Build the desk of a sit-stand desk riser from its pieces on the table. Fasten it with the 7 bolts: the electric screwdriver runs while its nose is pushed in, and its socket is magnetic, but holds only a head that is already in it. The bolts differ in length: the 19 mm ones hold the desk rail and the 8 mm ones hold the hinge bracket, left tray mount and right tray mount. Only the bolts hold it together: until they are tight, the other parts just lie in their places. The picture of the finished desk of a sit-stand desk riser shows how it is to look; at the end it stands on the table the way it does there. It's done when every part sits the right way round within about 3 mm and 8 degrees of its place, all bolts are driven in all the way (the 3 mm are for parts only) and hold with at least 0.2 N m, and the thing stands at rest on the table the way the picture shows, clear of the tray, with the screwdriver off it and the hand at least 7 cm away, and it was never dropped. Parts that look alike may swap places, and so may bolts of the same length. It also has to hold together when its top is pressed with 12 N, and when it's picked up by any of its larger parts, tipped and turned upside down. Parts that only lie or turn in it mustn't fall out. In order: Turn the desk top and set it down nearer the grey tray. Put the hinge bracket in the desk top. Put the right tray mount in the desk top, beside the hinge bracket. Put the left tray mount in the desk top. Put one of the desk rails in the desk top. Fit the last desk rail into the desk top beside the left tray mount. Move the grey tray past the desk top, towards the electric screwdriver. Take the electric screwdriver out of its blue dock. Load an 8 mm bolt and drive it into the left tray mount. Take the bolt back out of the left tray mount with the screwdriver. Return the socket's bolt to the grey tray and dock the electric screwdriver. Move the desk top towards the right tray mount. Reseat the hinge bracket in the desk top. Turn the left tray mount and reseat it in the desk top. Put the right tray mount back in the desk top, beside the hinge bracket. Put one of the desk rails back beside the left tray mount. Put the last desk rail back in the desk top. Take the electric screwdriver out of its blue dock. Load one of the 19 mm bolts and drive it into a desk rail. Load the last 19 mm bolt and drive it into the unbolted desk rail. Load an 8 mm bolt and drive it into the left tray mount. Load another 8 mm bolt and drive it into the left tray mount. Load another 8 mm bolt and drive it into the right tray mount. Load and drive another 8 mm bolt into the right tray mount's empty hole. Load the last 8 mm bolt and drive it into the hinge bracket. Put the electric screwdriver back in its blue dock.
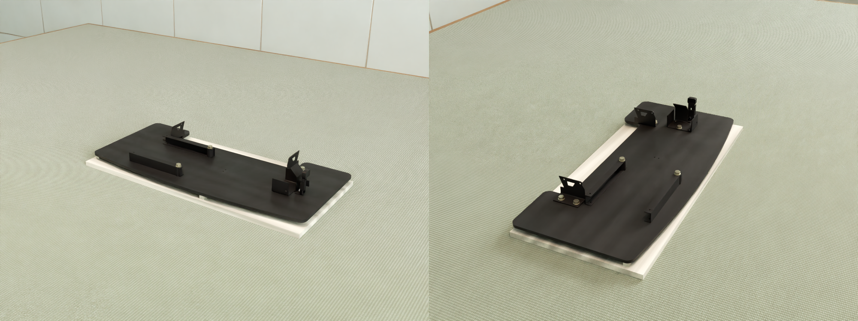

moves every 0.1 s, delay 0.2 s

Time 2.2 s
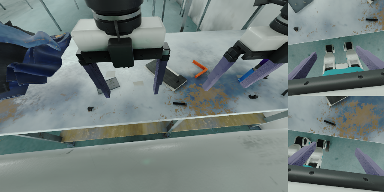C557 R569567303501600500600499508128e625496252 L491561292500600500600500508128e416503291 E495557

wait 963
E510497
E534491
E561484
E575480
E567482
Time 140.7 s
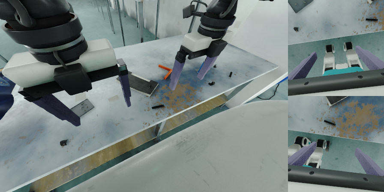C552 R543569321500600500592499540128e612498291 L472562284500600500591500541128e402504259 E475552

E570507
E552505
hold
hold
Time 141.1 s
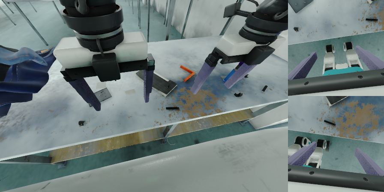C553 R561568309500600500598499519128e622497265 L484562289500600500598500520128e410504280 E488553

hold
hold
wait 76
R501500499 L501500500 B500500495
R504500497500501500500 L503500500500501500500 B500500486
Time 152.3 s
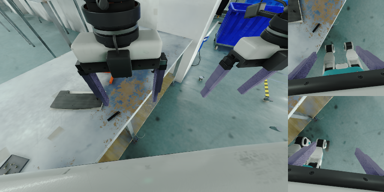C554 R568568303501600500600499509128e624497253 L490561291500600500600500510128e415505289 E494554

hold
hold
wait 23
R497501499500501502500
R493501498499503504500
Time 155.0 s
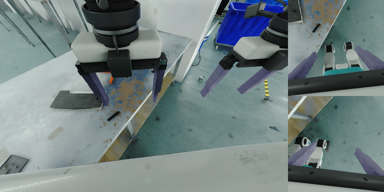C554 R568568303501600500600499509128e624497253 L490562291500600500600500510128e415505289 E494554

R488502497498506507500e501502498
R483502497497509510500
R477501496496512513500e504505496
R472500496495515517500e505506495
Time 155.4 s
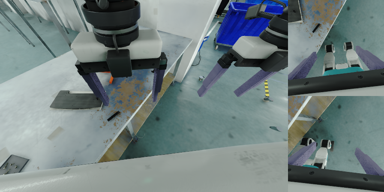C554 R564568302493600498600507502128e625497253 L490561291500600500600500510128e415504289 E494554

R467497497494517520500e507508494
R463493499492520522500e507511494
R460488503490524524500e507513494
R459481507488527527500e508515493
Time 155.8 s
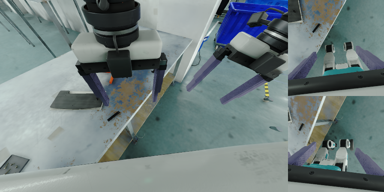C554 R551568300466594495592532477128e627500251 L490562291500600500600500510128e415505289 E494554

R461474512485529529500e509516493
R464468520481531531500e509518494
R470464528477534533500e508520494
R479461536474536534500e509522493
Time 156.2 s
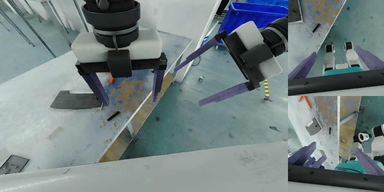C554 R534559304429571500554554435128e630506248 L490562291500600500600500510128e415505289 E494554

R490461544470537536500e508523495
R502466552466537537500
R515475558463537538500
R527488561459537539500
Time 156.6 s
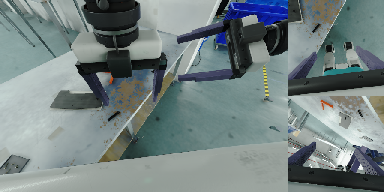C554 R526544319409536521492534406128e633514245 L490562291501600500600499510128e415505289 E494554

R537506559455537540500
R543527554452536539500
R544548545450535538500
R541569532448535537500
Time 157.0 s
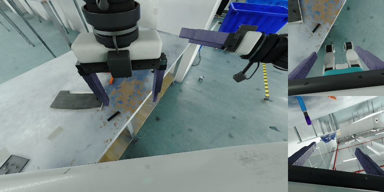C554 R540541347423509563443445438128e636526245 L490562291500600500600499510128e415505289 E494554

R533584515447533533500
R522584498453528523500e498528508
R513568487464520509500
R510546487471516503500
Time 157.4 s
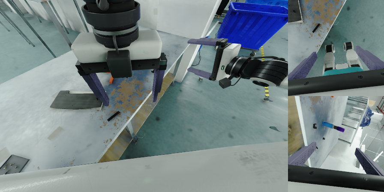C554 R555567358449529581472405516128e636537247 L490562291500600500600499510128e415505289 E494554

R512535492471520508500e495520515
R514529496470527516500
R512524495471531518500e493513518
R508522491473531517500
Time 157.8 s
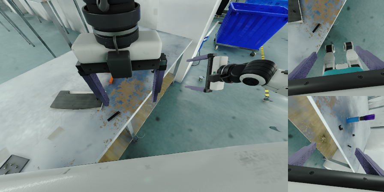C554 R560591354465562571498424565128e634547251 L490562291500600500600500510128e415505289 E494554

R504518489474530514500e492508520
R501516486475529512500
R501511485477527509500e491504520
R500508483478525507500e491500520
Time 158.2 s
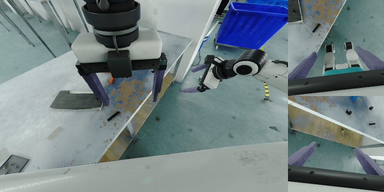C554 R564601350476583551554467578128e631551260 L490562291500600500600500510128e415505289 E494554

R499505483480524504500
R499503483482523502500e490500519
R500499483484521500500
R501497484486519499500e492495516
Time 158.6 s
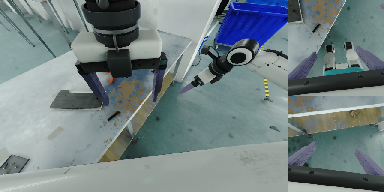C554 R563604342484594530582496557128e627553268 L490561291500600500600500510128e415505289 E494554

R501496485487517498500
R502494487489515497500e492495514
R502494488490513497500
R502494490492511497500
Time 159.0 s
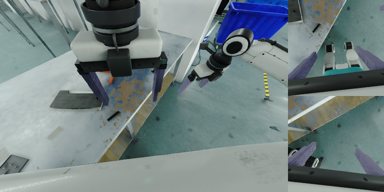C554 R564602336491598515594504533128e623551275 L490561291500600500600500510128e415504289 E494554

R502495492494510496500e495495509
R502496494495508497500
R502496495496505498500
R501497496498503498500
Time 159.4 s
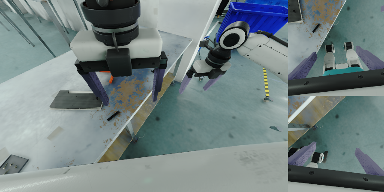C554 R565599331498600503599501514128e621549280 L490561291500600500600500510128e415504289 E494554

R501498498499502499500
R500500500
hold
hold
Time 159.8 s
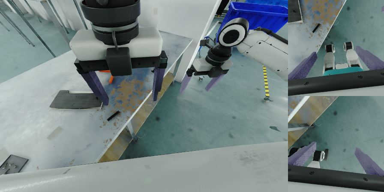C554 R565598330500600500600500509128e620548281 L490561291500600500600500510128e415504289 E494554

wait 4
L501500499499499499500
L503501497498498498500
L506501494496496496500
L510501491494494494500
